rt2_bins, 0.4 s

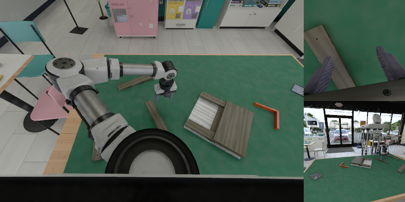R 626 -67 87, 0 0 -100, 25 -97 0, 72. Base. Camera 239 0 671, 53 0 -85, 1 -100 0

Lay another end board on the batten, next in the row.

0 132 181 122 127 130 155 88 128 128 128
